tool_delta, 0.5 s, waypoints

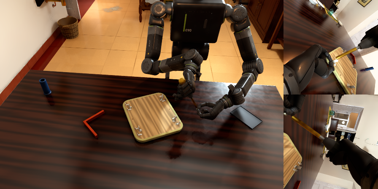R 157 709 737, -76 51 -40, 42 -9 -90, 0, tips 15 55 118, 24 47 125, 5 38 119, -10 39 73, -22 37 70. L 279 839 775, -93 23 29, 24 -20 95, 0, tips 18 -39 106, 19 -51 108, 7 -44 67, -10 -42 60, -22 -40 54. Base. Camera 943, -1 68 73, 100 1 0

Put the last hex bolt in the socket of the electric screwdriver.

R500500499500501500500t499510495i497492496m500500500r500501493l501502489 L514498499t501496497i500502499m500500497r499499498l500499498 B500500500
